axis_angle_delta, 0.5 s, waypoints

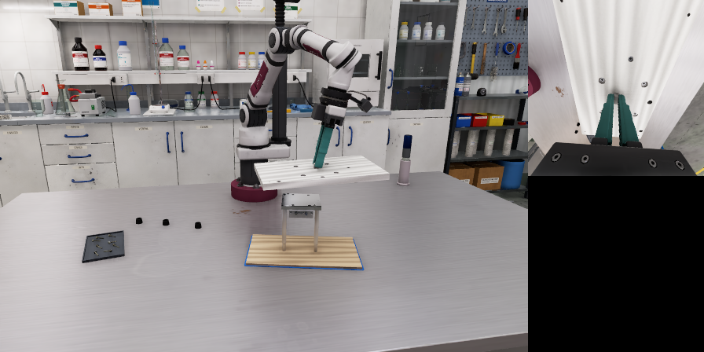R 440 99 229, -3 -21 -98, 100 -2 -3, 8. Camera 1274 -168 449, -95 15 -28, 16 99 -1

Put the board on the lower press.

position: 1.5 -3.3 -3.8; rotation: -0.17 -0.10 -0.98 12.9; gripper: 0.0
